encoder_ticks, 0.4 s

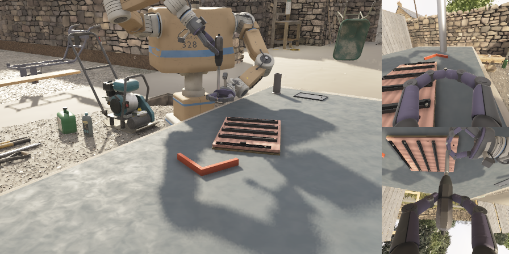R joints 110 37 -80 96 -65 6 15, 524 -123 1045, 45 53 -72, -77 63 -1, 22, tips 0 -20 146, 0 19 145. L joints 54 3 -99 70 36 -17 145, 534 -122 857, 74 -68 0, -68 -74 -1, 0, tips 0 7 130, 0 -5 130. Torso joints 405. Base. Camera 1699 -712 1196, -87 36 -33, 38 92 0
3298,2472,1138,3144,1307,2111,2222,22,0,-20,146,0,19,145,2664,2078,924,2846,2463,1854,3700,0,0,7,130,0,-5,130,405,0,0,2048

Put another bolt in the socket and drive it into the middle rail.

3279,2477,1134,3161,1318,2090,2227,7,0,12,130,0,-26,115,2652,2065,928,2844,2484,1830,3680,0,0,4,128,0,1,127,406,0,0,2048
